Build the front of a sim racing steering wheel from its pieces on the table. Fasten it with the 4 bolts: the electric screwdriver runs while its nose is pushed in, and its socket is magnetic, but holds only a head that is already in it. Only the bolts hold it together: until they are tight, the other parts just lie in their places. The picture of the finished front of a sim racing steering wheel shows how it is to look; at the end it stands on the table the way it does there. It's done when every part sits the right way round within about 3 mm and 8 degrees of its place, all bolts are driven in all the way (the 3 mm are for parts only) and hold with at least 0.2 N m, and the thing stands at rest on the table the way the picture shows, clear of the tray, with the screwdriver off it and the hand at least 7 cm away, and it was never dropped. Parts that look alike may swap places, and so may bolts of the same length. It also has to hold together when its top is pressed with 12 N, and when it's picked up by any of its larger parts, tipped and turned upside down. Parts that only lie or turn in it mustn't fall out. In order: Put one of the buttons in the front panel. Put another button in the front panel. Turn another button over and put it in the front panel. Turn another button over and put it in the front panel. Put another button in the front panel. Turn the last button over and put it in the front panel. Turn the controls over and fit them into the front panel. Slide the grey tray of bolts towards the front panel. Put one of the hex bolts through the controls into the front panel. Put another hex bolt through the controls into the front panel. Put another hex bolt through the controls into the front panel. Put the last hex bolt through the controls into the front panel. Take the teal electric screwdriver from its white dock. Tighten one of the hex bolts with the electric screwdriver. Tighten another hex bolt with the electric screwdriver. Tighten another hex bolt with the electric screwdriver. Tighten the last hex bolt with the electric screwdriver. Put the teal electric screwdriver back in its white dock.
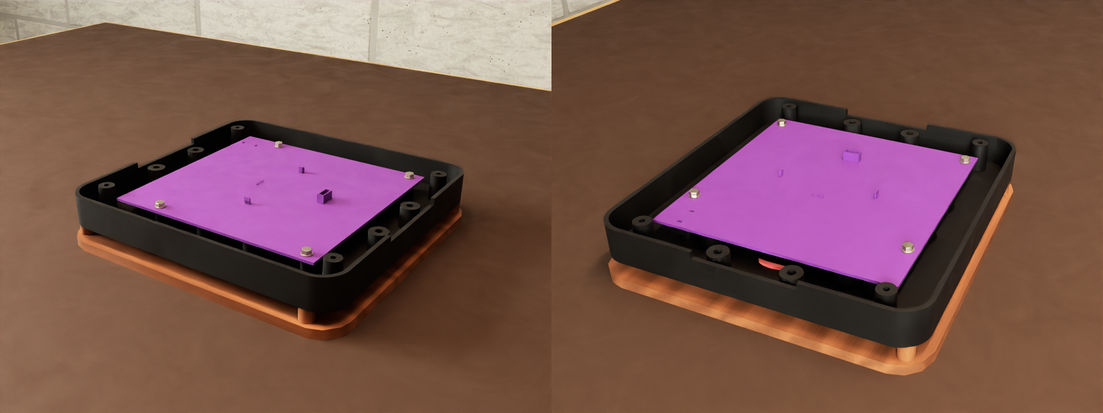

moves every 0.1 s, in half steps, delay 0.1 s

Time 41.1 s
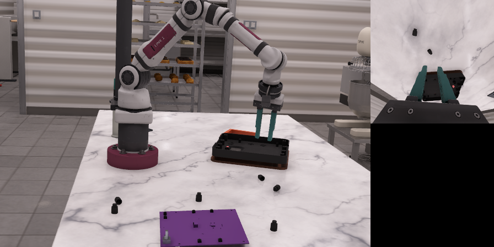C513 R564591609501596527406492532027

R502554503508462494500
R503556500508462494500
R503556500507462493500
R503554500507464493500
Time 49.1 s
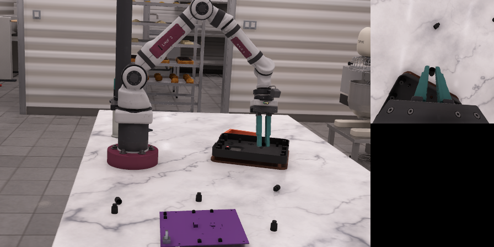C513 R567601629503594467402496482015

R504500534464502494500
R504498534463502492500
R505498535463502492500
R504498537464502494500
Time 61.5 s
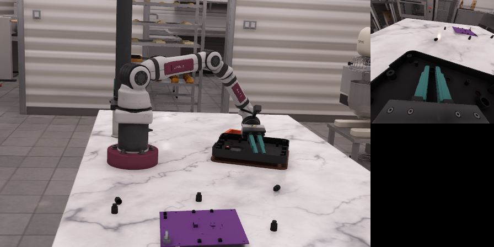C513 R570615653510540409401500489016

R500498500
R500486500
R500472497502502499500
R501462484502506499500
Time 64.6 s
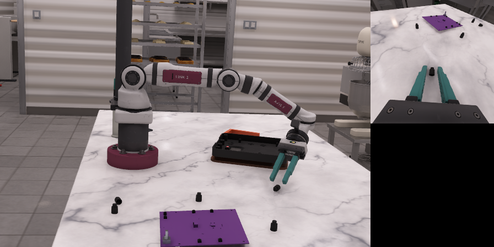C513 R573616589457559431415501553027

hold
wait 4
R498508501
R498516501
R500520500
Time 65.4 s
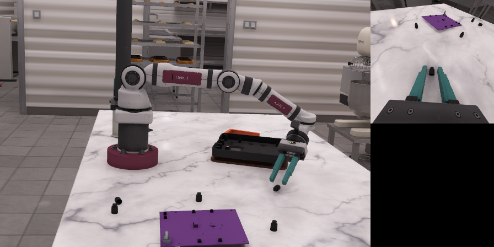C513 R573617589457558431416501554027

R501522502502500499500
R500518500
R500512500500500500483
R500506500
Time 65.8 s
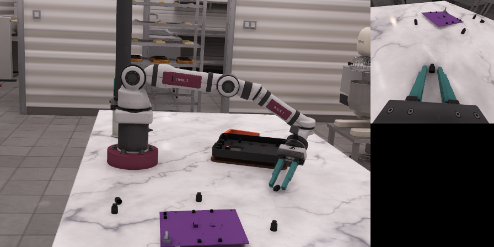C513 R573621589457559432416501554027

hold
hold
hold
R500500500500500500494
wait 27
R500494500
R500482500
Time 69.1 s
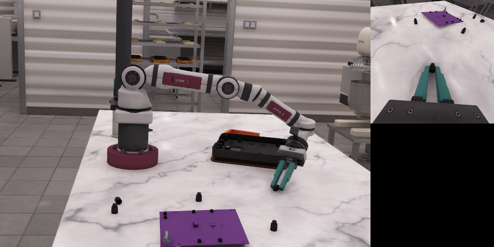C513 R573621589457559432416501554016

R499472506503498500500
R495468518507498500500
R492458537512496496500
R488444560518494495500
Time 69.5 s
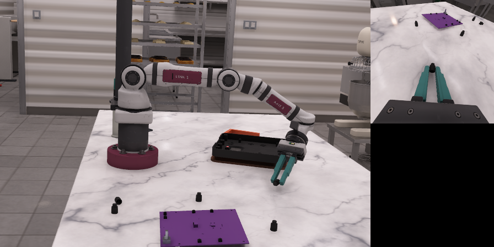C513 R572617590458560432415500553016

R486436574525494494500
R485440584531492495500
R483452588533492494500
R481468591534490493500
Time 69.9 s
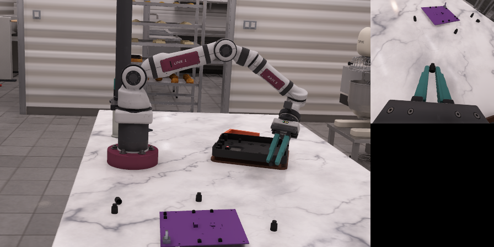C513 R570605604465572440412496547015

R481482591537490494500
R481494591537490494500
R482498589537490494500
R482498589539488492500
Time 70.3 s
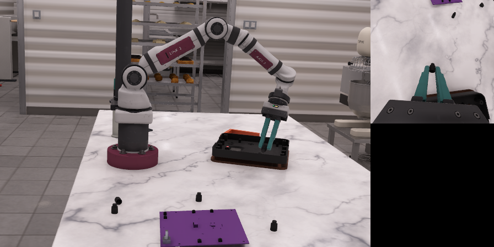C513 R566600623474586457408491538015

R482498586540488491500
R481500584537488491500
R480502583537488491500
R478500579537488494500
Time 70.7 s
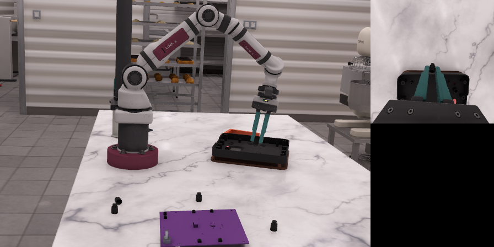C513 R563600641483596479404489526015

R479500578537488494500
R481500577539488492500
R481500574537488491500
R480500575540488491500
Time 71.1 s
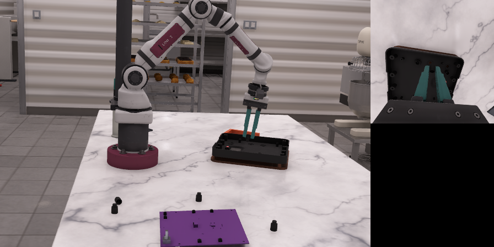C513 R558601657489599502402489515015

R480502575539488492500
R480506575539488492500
R481510574536488492500
R483516570535488490500
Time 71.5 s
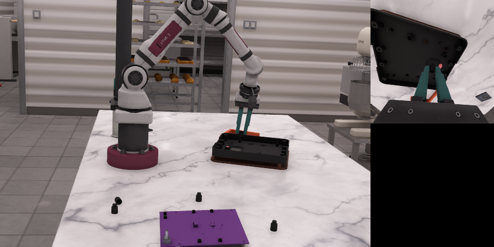C513 R554601673494596528400493504015

R484524568533488491500
R483528563531490493500
R486530554527492493500
R491534543523494494500
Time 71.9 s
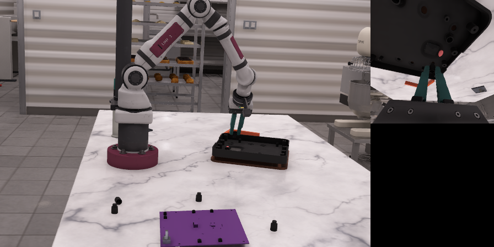C513 R550606687496588548400499494015

R495532531515496497500
R499522516
R501512504
R500506500502498499500
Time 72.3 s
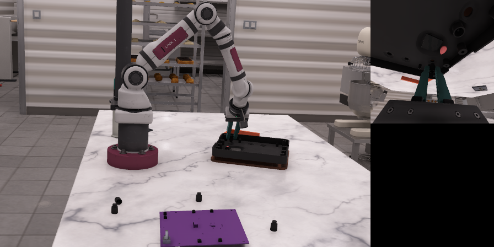C513 R549612694497582557400502491015

hold
hold
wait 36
R502502499
R503506500498500501500
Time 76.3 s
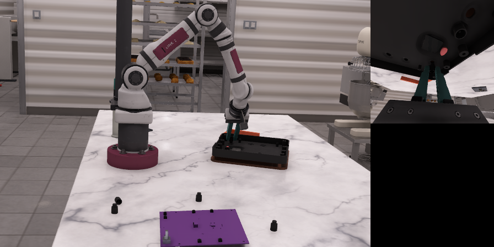C513 R549613694497582558400503491015

R503510500498500504500
R500510500
R500506500
R500504500
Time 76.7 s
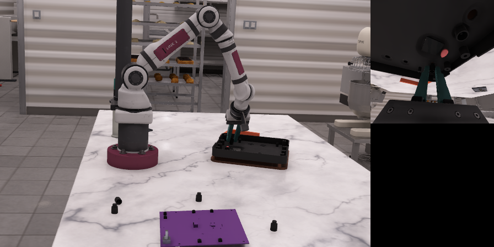C513 R549614694495582557400501490015

R500504500
R500504500
R500504500
R500506500
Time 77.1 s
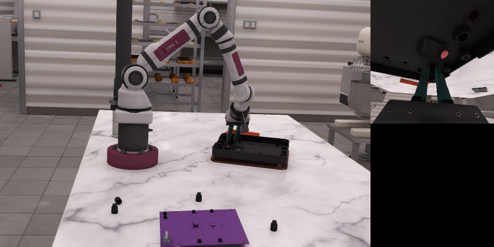C513 R549615694495582557400501491015

R500506500
hold
hold
hold
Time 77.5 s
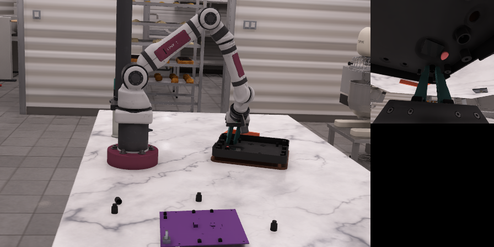C513 R549616694495582557400501491015

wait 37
R500500500500500500514
R500500500500500500507
hold
hold
R500498500
R500486500
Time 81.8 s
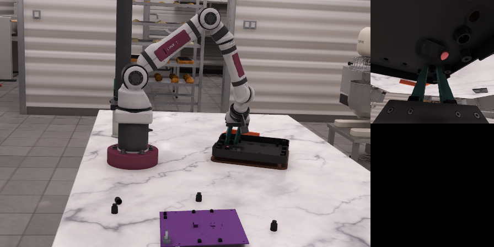C513 R549616694495582557400501491022

R500474497500502500500
R499468478500504500500
R498468455500508500505
R493464431498512501500
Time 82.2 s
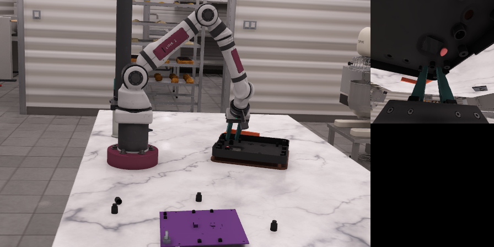C513 R549612692496582557400501492022

R490462416498514501500
R485464403498518501500
R482472398497520502500
R478480393497520502500
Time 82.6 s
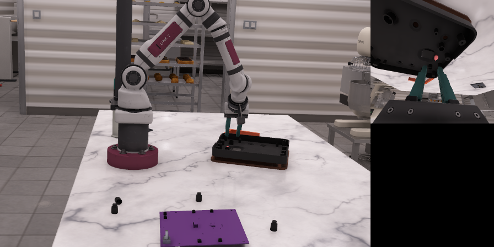C513 R547604675503582557400501503027

R476486390497522502500
R474496391497524502500
R476504392495524503500
R473506396495526503500
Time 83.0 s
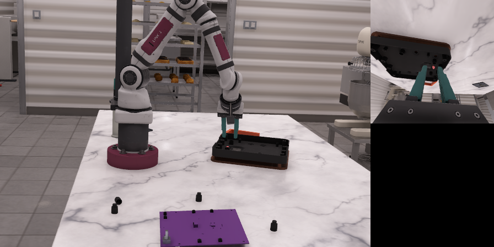C513 R542601653511583555402501519027

R472504398495526503500
R471502396495528503500
R472502390495528503500
R471500389495530503500
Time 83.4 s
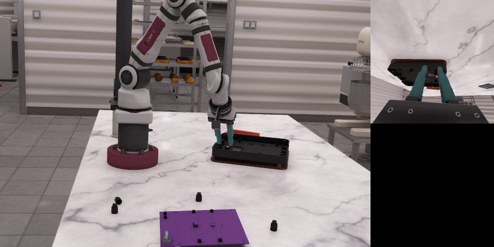C513 R537601631520584551407500538027

R471498389495530503500
R471500389495528503500
R472502390495528503500
R469504390495528503500
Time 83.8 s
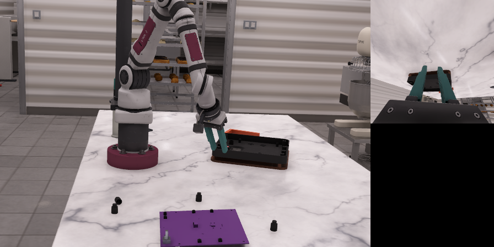C513 R530601609529585544417499556027

R469508390497526502500
R469518390496524501500
R467528391494524502500
R464540396495522503500
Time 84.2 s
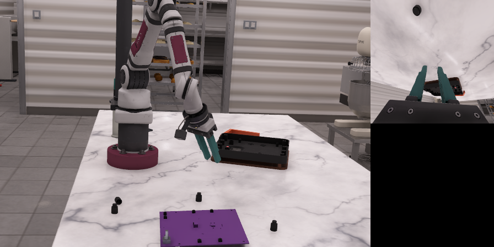C513 R524602586536586537429500571027

R462548404497520502500
R468552423497516502500
R477548443496514501500
R487536465
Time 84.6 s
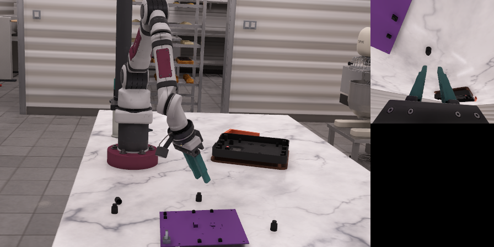C513 R516611567540586531440499580027

R495524482
hold
hold
R500502500
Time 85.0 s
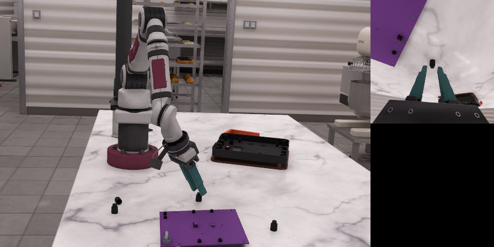C513 R515617562541587528442500582027

hold
hold
hold
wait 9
R500506500
